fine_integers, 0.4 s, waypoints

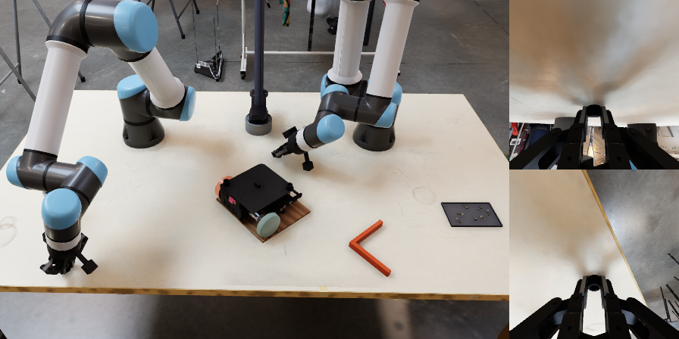R 659 -489 27, -17 -29 -94, 87 -50 0, 18. L 172 74 26, -50 -50 -71, 71 -71 1, 19. Camera 1334 13 937, -76 -2 -65, -2 100 0
65898,-48905,2744,25398,14732,-4484,1805,17229,7443,2572,24529,10139,-10163,1859

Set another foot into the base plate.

65892,-48794,3545,25404,14735,-4498,38,17211,7442,3463,24514,10142,-10152,0
